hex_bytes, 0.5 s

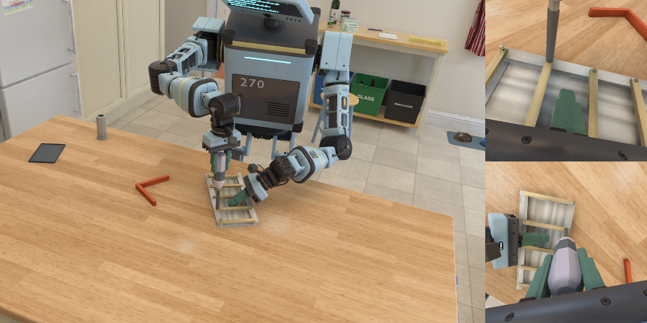R -12 724 1257, 0 100 0, -81 0 -58, 33. L 36 886 1301, -78 61 -17, -21 0 98, 0. Base. Camera 1665, 4 48 87, 100 -8 0

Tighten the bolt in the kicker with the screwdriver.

8918406C1800800800FF3800800800800800800FFF800800800
